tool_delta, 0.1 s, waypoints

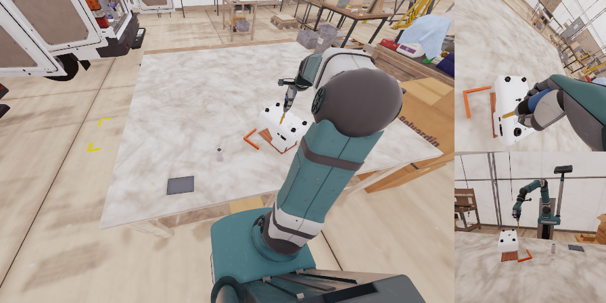R 292 450 614, 1 100 -8, 24 7 97, 28, tips 14 25 124, 24 68 125, 6 67 125. Base. Camera 800, 0 80 59, 100 0 0

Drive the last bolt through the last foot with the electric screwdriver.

R434500496499500512485t503530490i498486496m500487495 B500500499
